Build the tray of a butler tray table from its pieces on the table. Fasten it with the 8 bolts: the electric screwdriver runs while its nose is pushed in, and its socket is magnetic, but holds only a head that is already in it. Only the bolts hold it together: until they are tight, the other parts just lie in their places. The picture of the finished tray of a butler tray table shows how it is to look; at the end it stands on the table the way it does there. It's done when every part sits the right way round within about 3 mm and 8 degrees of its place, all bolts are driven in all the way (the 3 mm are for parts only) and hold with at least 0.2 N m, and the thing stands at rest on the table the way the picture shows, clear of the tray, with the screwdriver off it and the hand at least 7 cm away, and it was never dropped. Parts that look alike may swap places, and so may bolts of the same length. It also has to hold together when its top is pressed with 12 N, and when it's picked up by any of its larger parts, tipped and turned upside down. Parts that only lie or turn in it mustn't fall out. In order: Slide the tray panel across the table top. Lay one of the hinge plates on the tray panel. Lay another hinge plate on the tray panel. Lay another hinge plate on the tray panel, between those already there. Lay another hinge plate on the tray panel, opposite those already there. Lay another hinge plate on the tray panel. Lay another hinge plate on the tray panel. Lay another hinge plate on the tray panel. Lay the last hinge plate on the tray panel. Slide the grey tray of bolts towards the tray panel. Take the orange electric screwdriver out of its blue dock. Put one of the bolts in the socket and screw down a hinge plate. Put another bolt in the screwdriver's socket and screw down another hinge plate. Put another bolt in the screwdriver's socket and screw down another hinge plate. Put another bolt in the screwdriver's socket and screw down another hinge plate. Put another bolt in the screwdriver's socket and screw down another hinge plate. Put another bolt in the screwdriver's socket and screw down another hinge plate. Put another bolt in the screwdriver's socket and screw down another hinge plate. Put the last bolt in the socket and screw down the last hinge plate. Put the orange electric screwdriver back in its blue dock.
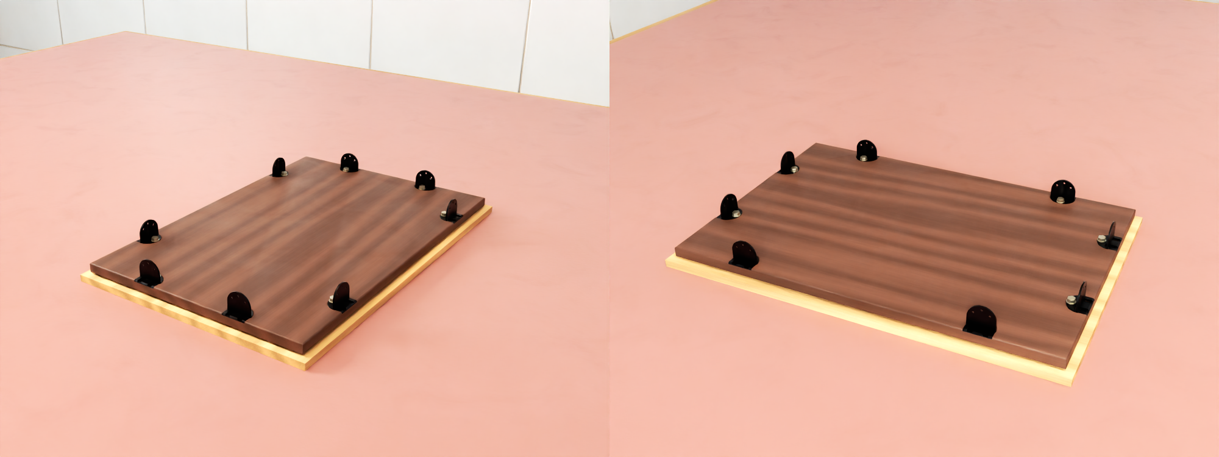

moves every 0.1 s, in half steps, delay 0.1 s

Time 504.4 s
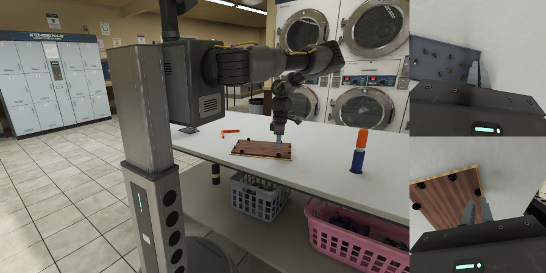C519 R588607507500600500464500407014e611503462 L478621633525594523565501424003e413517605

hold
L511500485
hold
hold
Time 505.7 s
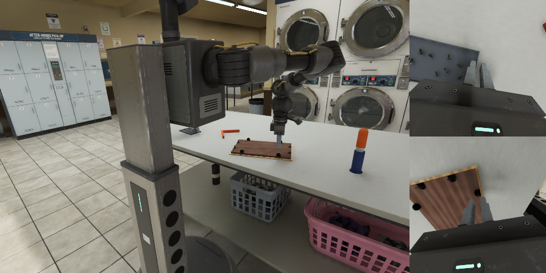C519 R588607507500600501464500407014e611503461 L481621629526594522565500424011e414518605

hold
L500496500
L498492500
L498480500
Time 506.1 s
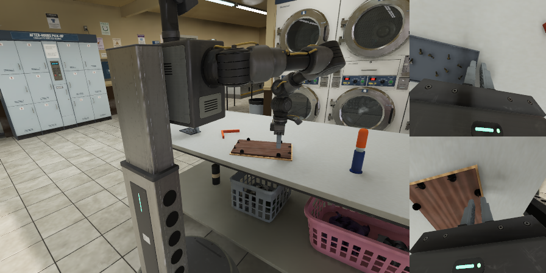C519 R588607507500600501464500407014e611503461 L481620629526594521565499424011e414518605

L500470500
L502460500
L500458498
L500462500
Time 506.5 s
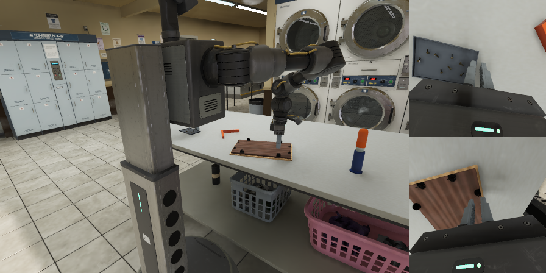C519 R588607507500600501464500407014e611503462 L481614629526594522565499424011e412515605

L500472500
L500484502
hold
hold
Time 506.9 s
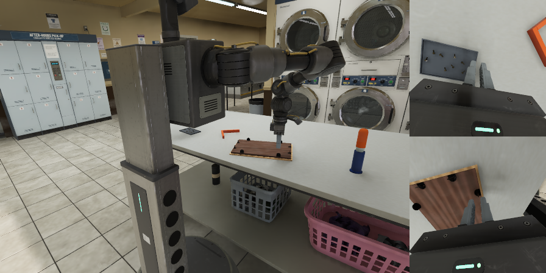C519 R588607507500600501464500407014e611503462 L481609630526594522565499424011e411511605

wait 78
R502498498500498500540 L500500500500498500497
R509490494500492500540 L497500503498494500505
R520476487500482500540 L492502508492486502500
R535460480500472500539 L483504516486474503500
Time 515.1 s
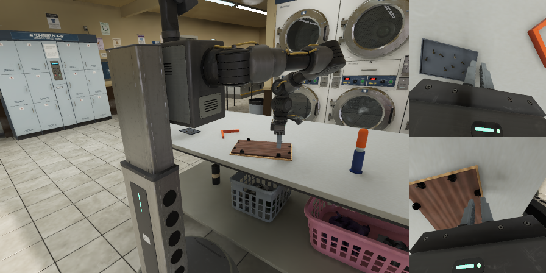C519 R588606506500600501466500406016e611502461 L481609630526594521566499425005e411511606

R545446474500462500500 L477504524482464504500
R555434469498452500500 L472504529480456504500
R557424469498446500500 L470504529481450506500e523498503
R559420469500444500500 L468506530479448509500
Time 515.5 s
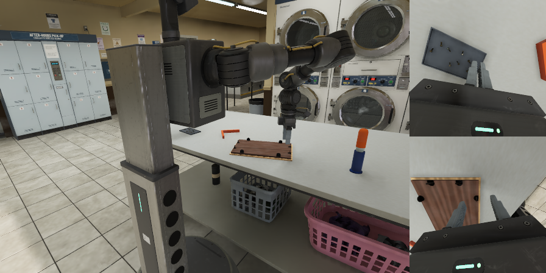C519 R597596502500600500491500400055e614494452 L476610634519597516582493443006e413512606

R558424467500444500500 L470506529482448510500
R560424464500444500500 L472508529482446512500
R560424466500444500500e493446450 L476506530484448512500
R560422466500444500500 L477506528486454511500
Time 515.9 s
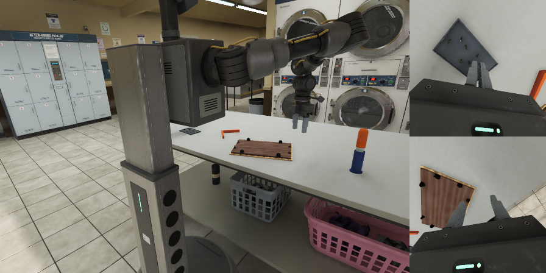C519 R609580495500600500530500405055e615483440 L470612640508599507597493477006e419513606

R560426466498444498500 L478506521490464510500
R562436464498446498500 L483502516493474508500
R569450462498444500500 L490500510497484505500
R576470456500444500500 L495500505
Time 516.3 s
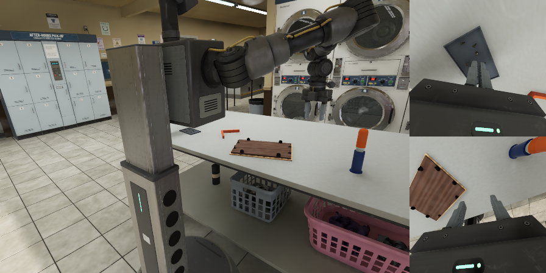C519 R621565488500600500564500423055e613474431 L466613645501600500600499505006e427515606

R583488457500444500500 L500500500500498500500
R588504454500444500500e505516485
R591510455500442498500
R588516454500442498500e507526496
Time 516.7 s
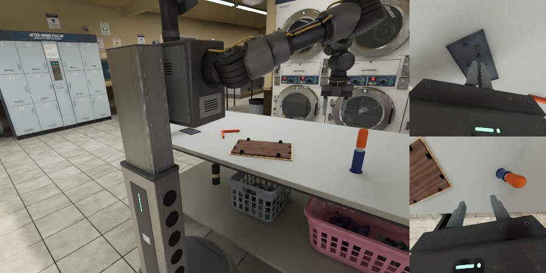C519 R638561479499600500589501453055e613473426 L466613645500600500600500508006e428516606

R584516455500446498500
R576516455500452498500e508526507
R565510461500460498500
R543508472500472498500e506520507
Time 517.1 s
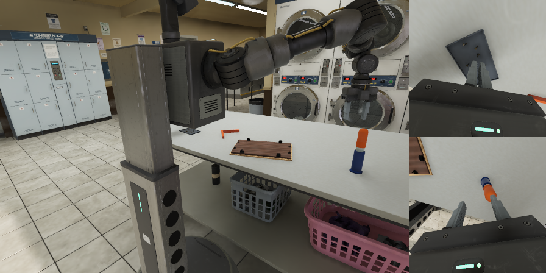C519 R655565470500600500599500489055e614478427 L466613645500600500600500508006e427516606

R525506484500482498500
R510504492 L498500500
Le504492501
hold
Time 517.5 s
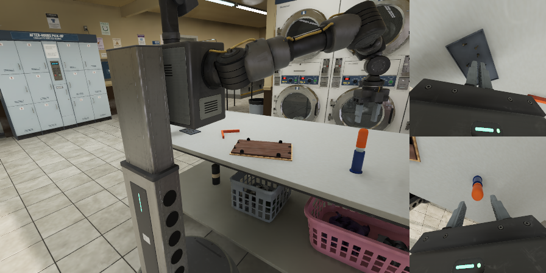C519 R661566466501600500600499504055e615481428 L466613645500600500600500508006e427516606

hold
hold
hold
hold
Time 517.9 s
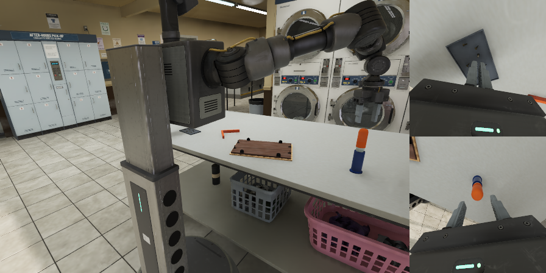C519 R661566466501600500600499504055e615480427 L465613645500600500600500508006e428515606

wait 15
R500506500
R500514500
R500530500500500502500
R502544502e510536506
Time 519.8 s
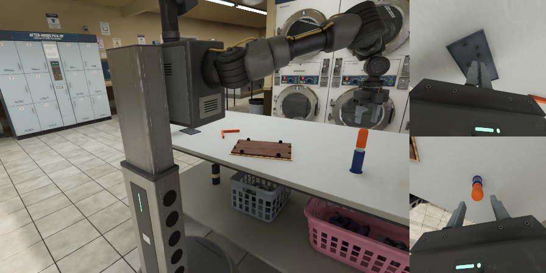C519 R661567466501600500600499504055e615481428 L465613645500600500600500508006e428515606

R502554502
R502558500
R500554500500500500500e507544505
R498542500
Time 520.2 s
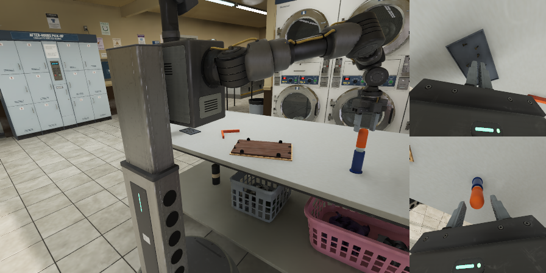C519 R662577466500600500600500504055e616488428 L466613645500600500600500508006e428515606

R498528500
R498514500500500500500
hold
hold
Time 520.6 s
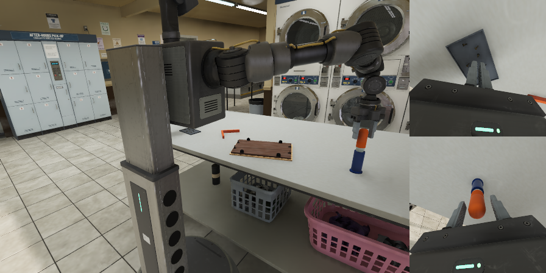C519 R661584466500600500600500504055e617493429 L465613645500600500600500508006e428515606

R500500500500500500460
R500500500500500500460
R500500500500500500460
R498500500500500500460
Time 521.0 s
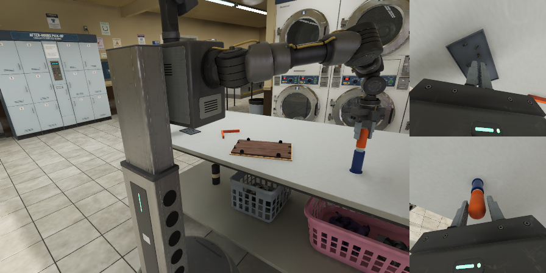C519 R661584466499600500600501503035e617494429 L465613645500600500600500508006e428515606

R500500500500500500490
R500500500500500500490
R500500500500500500490
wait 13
R500498500
R500492500
R500480500
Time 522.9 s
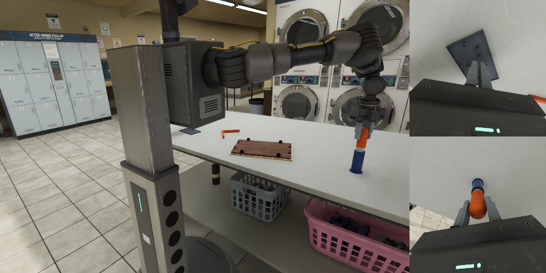C519 R661584466499600500600501504034e617494429 L465613645500600500600500508006e428515606

R498464498
R496446499
R498436500
R498430500
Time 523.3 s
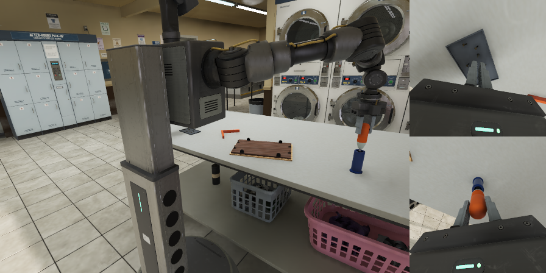C519 R661576466499600500600501504034e617490428 L466613645500600500600500508006e428515606

R498432500
R496436501
R498444500
R500454500
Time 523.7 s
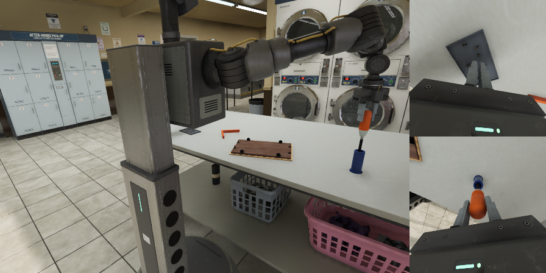C519 R661564466499600500600501504034e615483427 L466613645500600500600500508006e428515606

R500466500
R500478500
hold
hold
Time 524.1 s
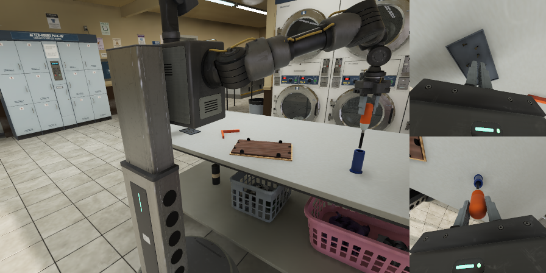C519 R661557466499600500600501504034e614480428 L466613645500600500600500508006e428515606

R500498500
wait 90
L500502500
L498506500
L498512498
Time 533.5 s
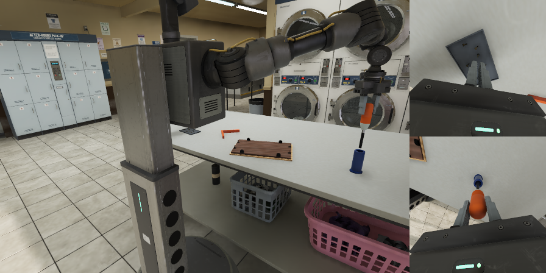C519 R661558466499600500600501504034e614479429 L466613645500600500600500508006e428515606

L498520498
L498526500
L498530500
L500530500500498502500
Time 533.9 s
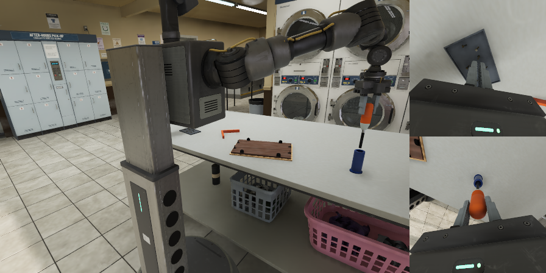C519 R661557466499600500600501504034e614479429 L465617645500600500600500508006e429517606

L498526500
L500518500500500500500
L500510498
hold
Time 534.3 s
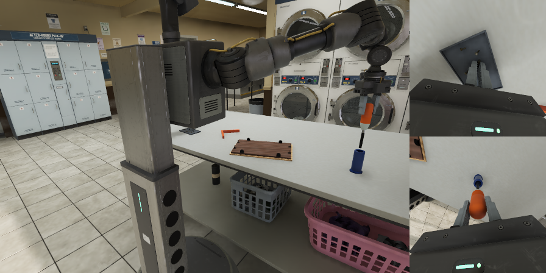C519 R661558466499600500600501504034e614479429 L465622645499600500600501509005e431521605

hold
L500506500500500500494
hold
hold
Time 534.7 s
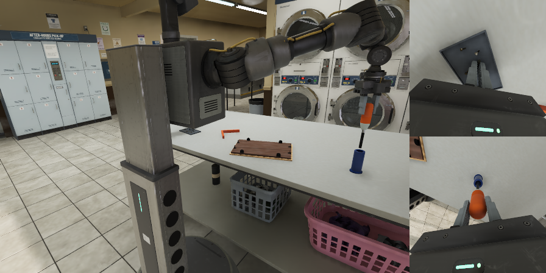C519 R661558466499600500600501504034e614479429 L465622645499600500600501509005e431521605

L498506498
hold
hold
hold
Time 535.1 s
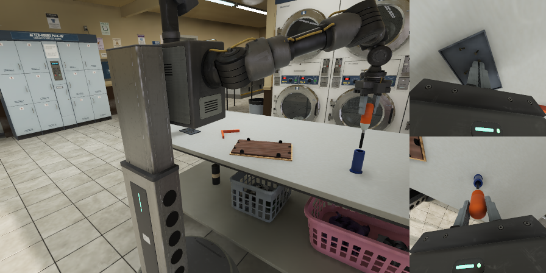C519 R661558466499600500600501504034e614479428 L465622645500600500600500509002e431521605

hold
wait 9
R495496503 L498500498
R489496505502504502500 L496492499
R478496511503508503500 L498476498
